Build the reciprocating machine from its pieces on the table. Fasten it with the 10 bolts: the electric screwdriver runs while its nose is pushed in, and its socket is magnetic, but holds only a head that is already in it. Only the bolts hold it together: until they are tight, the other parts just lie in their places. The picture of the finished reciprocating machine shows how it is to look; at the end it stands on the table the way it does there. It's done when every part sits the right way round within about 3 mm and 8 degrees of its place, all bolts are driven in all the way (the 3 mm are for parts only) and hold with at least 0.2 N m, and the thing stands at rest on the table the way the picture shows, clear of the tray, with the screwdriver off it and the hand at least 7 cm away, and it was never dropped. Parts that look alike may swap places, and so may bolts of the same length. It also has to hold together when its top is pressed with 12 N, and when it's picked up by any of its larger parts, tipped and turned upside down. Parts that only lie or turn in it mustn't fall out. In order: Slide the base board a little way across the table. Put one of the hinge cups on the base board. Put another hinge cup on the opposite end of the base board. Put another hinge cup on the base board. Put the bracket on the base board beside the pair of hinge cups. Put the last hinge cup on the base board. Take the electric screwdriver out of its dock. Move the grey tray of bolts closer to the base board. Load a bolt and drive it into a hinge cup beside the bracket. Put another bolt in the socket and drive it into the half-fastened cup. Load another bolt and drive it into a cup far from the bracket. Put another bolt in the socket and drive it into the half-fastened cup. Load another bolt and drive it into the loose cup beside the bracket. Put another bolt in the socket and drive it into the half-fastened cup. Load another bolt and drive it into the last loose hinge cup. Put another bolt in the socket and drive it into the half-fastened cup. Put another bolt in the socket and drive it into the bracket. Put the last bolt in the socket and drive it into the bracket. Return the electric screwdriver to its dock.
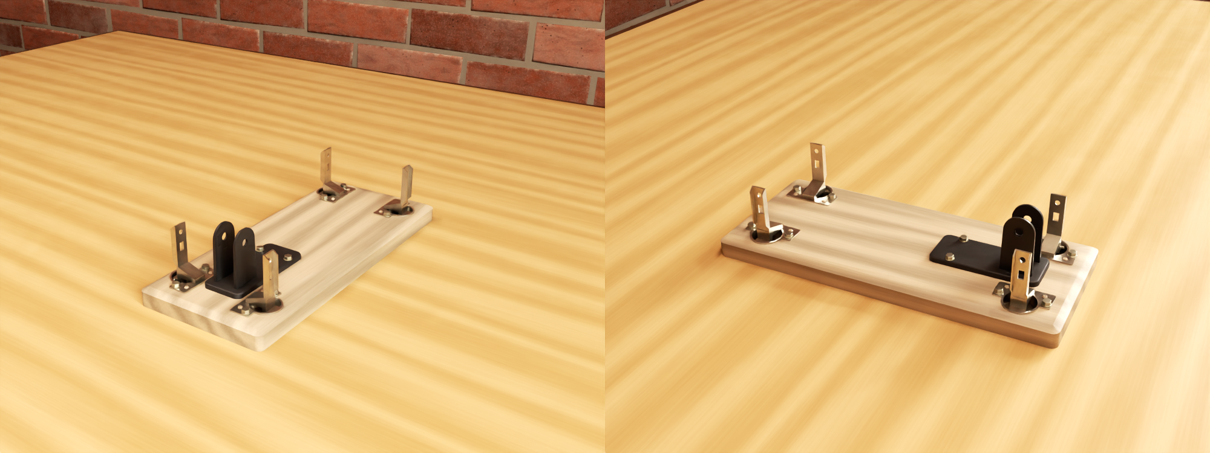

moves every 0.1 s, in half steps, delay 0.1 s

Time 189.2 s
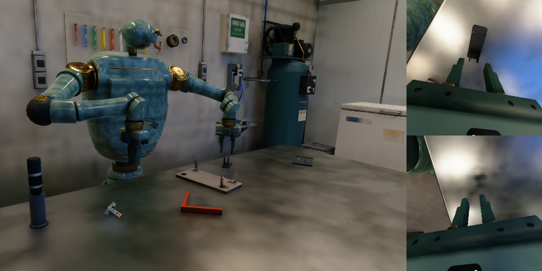C512 R440586519499600499577500437023e374535491 L532593597500600500595500469040e536532668

hold
L498500501
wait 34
L500504500
L500512500
L499522502
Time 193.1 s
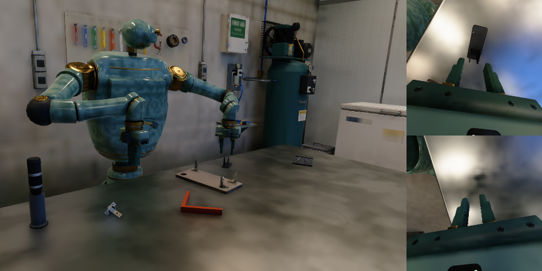C512 R440586519499600499577500437023e374535491 L532594596500600500595500469040e536533668

L499532502499498498500
L498534501
L498534501
L500526500
L500516500
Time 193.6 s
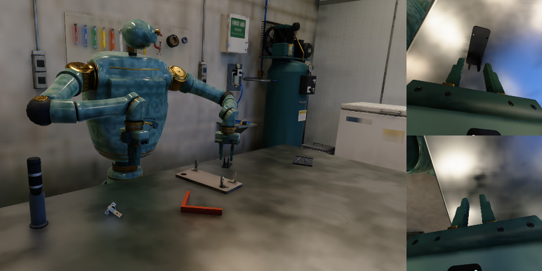C512 R440586519499600499577500437023e374535491 L532603597500600500595500470040e534537668

hold
hold
L501498502500500500460
hold
L498500501
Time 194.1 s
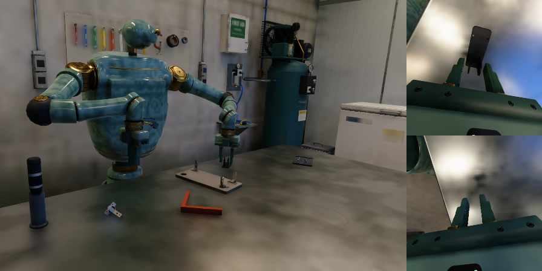C512 R440586519499600499577500437023e374535491 L532605597500600500595500470026e534537668

hold
hold
hold
hold
hold
hold
hold
L500500500
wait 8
R500498500500500500506
R498498494500502500500 L500494500
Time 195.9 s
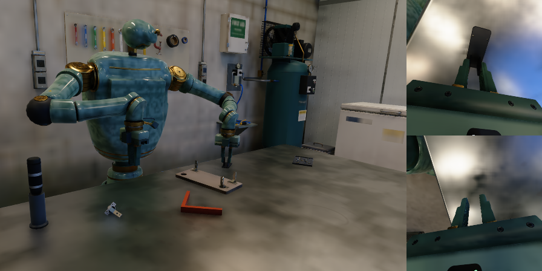C512 R440586519499600499577500437023e374535491 L532605597500600500595500470020e534538668

R497498482500506500507 L500486500
R494494464500514500500 L499472496500498500500
R494490446500520500506 L498460492500496500500
R491488428500526500500 L495456481500488500500
R491488413499532498507 L493458460500478500500
